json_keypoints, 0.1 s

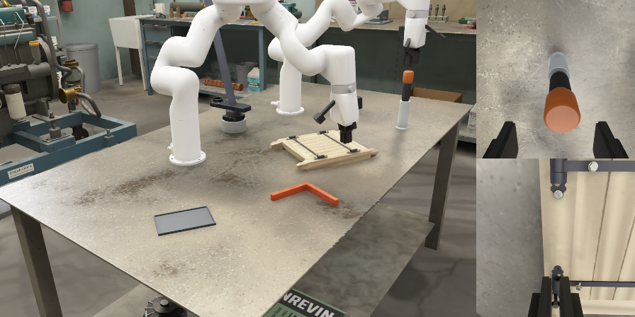R 515 -55 96, 8 8 -99, -86 51 -2, 6. L 556 384 271, 0 0 -100, -2 -100 0, 62. Camera 1088 -1303 596, -58 71 -39, 78 62 -3
{"right": {"points": [506.0, -64.7, 215.3, 526.5, -61.6, 96.4, 504.1, -48.1, 95.7]}, "left": {"points": [555.4, 384.0, 391.1, 554.8, 342.7, 271.2, 556.3, 424.6, 271.0]}}

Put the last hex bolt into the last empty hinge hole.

{"right": {"points": [507.9, -58.1, 207.4, 525.6, -53.7, 88.3, 508.5, -43.3, 87.9]}, "left": {"points": [555.5, 384.0, 391.1, 554.8, 342.6, 271.2, 556.4, 424.5, 271.0]}}
